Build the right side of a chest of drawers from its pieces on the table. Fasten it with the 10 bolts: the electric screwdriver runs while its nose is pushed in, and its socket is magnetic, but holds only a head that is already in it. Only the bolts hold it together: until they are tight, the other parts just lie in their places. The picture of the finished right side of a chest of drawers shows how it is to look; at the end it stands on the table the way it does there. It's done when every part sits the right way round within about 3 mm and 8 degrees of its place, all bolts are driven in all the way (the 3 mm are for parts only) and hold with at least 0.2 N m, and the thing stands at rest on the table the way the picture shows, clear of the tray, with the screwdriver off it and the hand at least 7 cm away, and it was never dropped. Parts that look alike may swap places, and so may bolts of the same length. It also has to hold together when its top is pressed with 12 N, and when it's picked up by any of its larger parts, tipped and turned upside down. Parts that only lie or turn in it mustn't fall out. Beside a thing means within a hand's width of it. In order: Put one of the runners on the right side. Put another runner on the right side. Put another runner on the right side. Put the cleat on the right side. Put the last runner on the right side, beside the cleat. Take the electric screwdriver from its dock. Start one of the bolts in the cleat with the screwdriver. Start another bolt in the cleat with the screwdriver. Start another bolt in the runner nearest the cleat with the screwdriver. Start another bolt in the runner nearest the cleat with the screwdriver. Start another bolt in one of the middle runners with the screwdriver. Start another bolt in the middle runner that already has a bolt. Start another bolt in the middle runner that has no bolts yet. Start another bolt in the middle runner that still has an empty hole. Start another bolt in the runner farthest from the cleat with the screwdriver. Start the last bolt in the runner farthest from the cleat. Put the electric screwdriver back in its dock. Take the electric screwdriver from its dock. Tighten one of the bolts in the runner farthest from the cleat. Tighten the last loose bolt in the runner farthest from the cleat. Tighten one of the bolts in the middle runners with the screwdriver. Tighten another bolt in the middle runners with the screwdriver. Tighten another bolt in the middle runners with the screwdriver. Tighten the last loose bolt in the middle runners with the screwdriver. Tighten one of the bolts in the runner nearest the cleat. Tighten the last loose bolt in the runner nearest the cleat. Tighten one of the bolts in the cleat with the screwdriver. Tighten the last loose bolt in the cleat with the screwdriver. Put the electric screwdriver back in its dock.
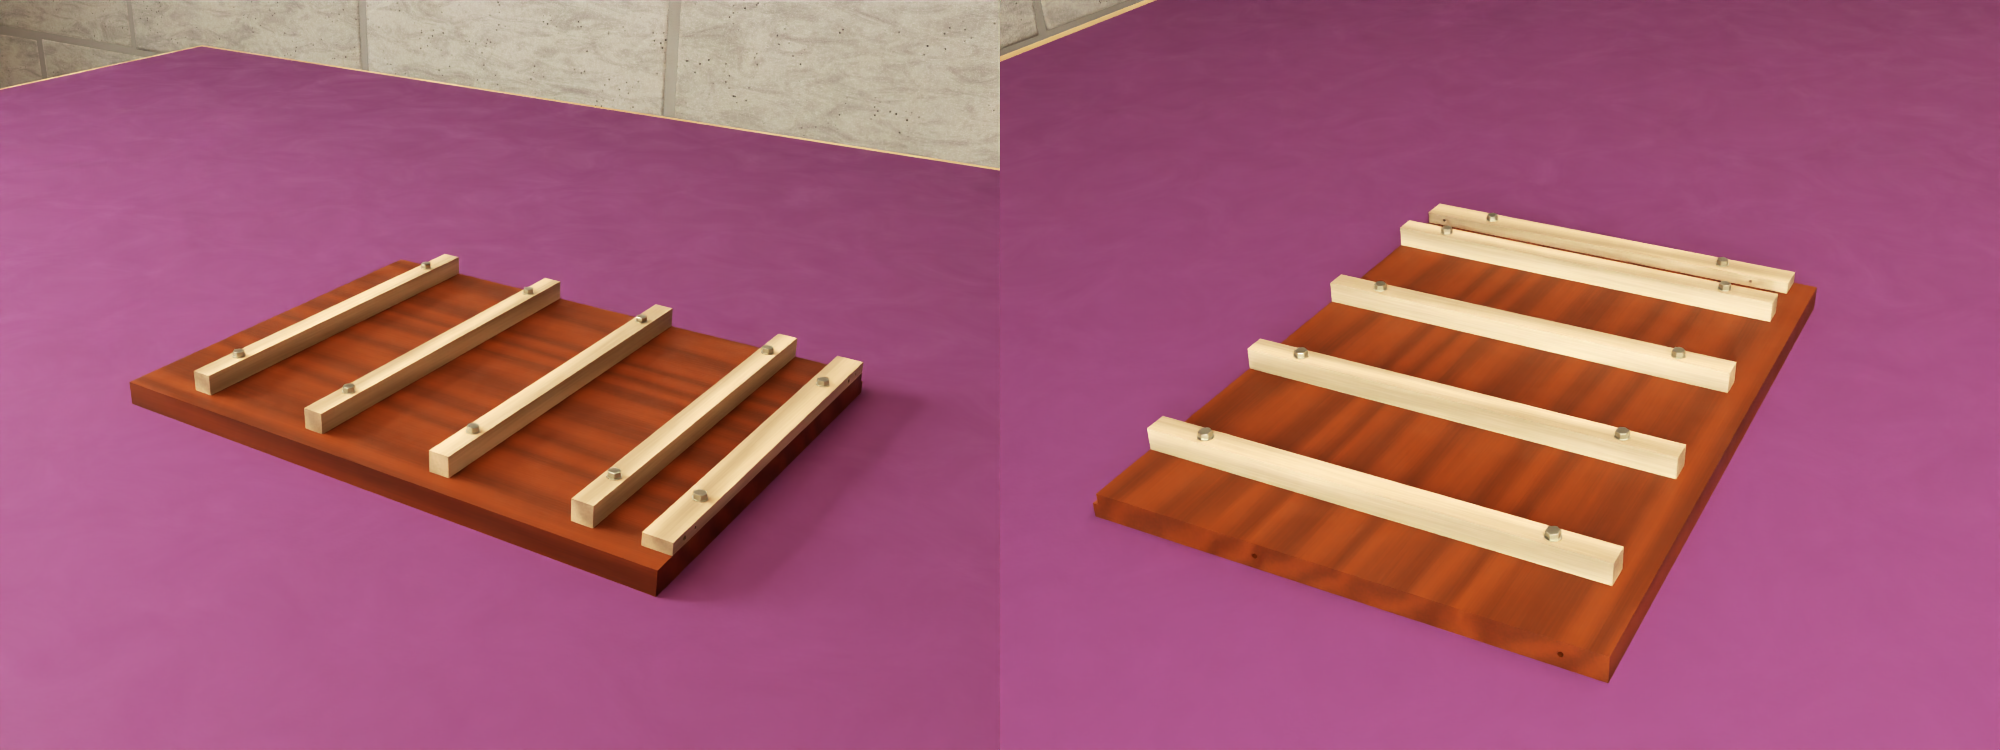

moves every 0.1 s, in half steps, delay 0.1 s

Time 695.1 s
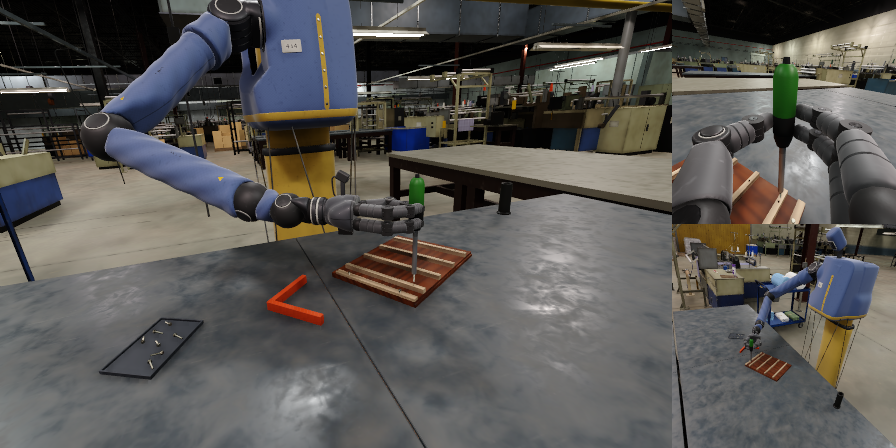C519 R535548402598501480480500402023t500476676i515522677m485522677e357503459

hold
hold
hold
hold
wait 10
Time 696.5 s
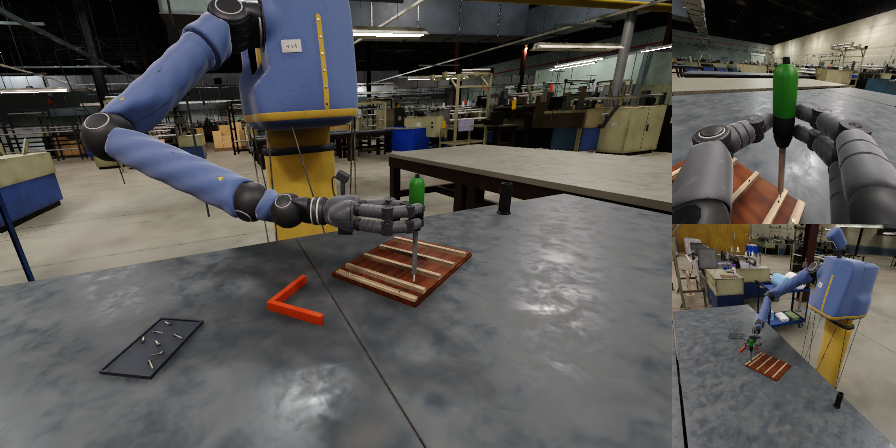C519 R535548402598501480480500402023t500476676i515522677m485522677e357503459

hold
hold
hold
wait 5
R501500504
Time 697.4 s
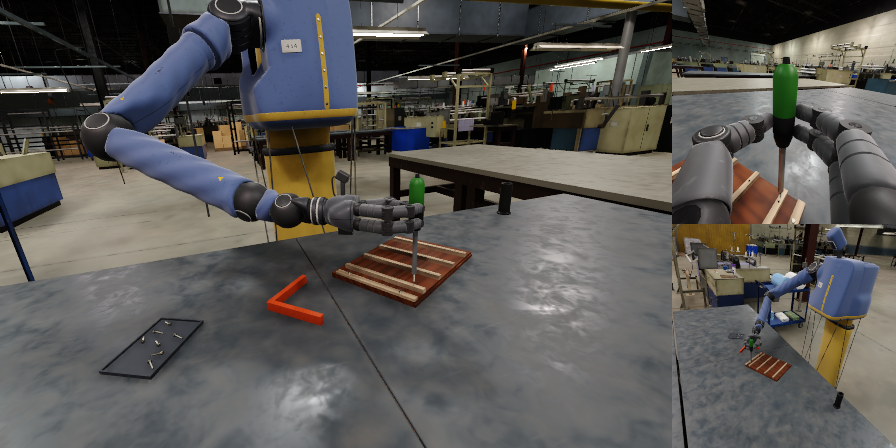C519 R535548402598501480480500402023t500476676i515522677m485522677e357503459

R500504506
R502506507
R501506504
R501506503
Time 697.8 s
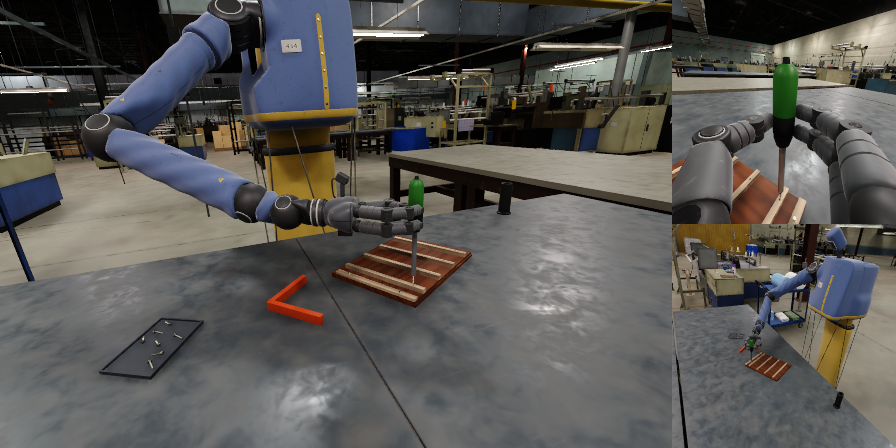C519 R535549402598501480480500402023t500476676i515522677m485522677e357504459

hold
hold
R501496503
hold
